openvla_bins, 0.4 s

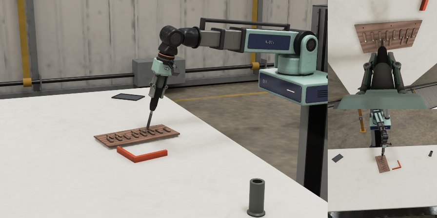R -28 -59 1896, -25 92 30, -84 -5 -54, 29. Base. Camera 601, -1 -97 -26

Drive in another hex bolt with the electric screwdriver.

110 130 118 146 138 109 0 128 128 128
